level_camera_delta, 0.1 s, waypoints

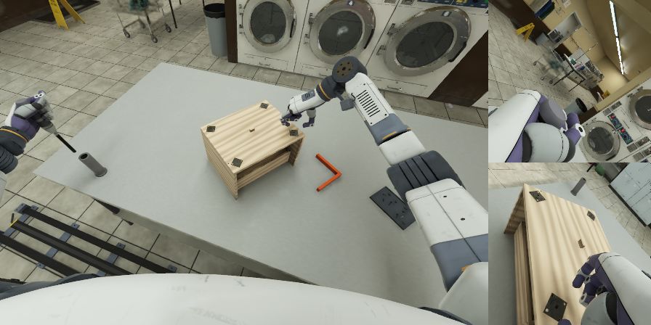R 180 490 505, -1 100 1, -100 -1 6, 27, tips 16 18 107, 16 76 107, 6 43 74, -10 41 66, -22 39 60. L -570 374 506, 67 0 74, 74 0 -67, 0, tips 35 -65 102, 20 -38 68, 6 -37 67, -9 -32 63, -21 -31 62. Base. Camera 712, 0 81 58, 100 0 0

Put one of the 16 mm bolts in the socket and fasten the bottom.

R500500500501500500499t500500500i500500500m500500500r500500498l500500499 L500500499500500501500t499493495i501492488m500492489r498489490l499492484 B500500500
